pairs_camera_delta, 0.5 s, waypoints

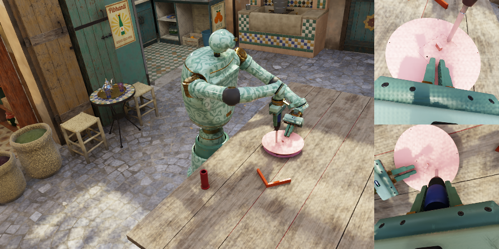R 504 -14 1763, 12 84 54, -63 48 -61, 37. L 593 61 1872, -46 87 -20, -77 -27 58, 8. Base. Camera 1173, -11 -84 -54

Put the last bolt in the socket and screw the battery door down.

R: position x=+2 y=-69 z=-50 rotation rx=+12.5 ry=+4.1 rz=-9.2 grip=-17 | L: position x=+3 y=-47 z=+13 rotation rx=+4.3 ry=+15.8 rz=+6.3 grip=+2
